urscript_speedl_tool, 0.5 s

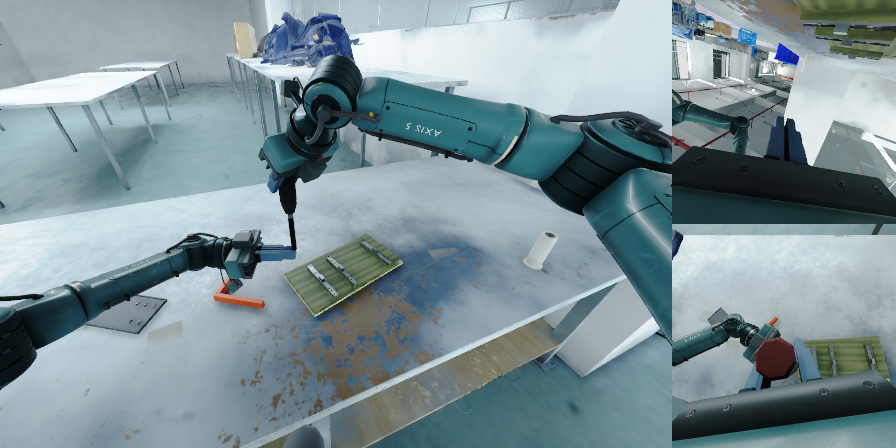R -98 204 426, -46 76 46, 71 0 70, 30. L -100 369 418, 100 0 1, -1 0 100, 3. Base. Camera 1296, 0 57 82, 100 0 0

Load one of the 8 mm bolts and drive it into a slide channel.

speedl(in_tool([-0.001, 0.000, 0.000, 0.00, 0.00, -0.01]), a=5) # right
rq_move(253) # right
speedl(in_tool([0.007, 0.000, -0.002, 0.00, -0.01, 0.00]), a=5) # left
rq_move(234) # left
set_base([0.000, 0.000, 0.000])
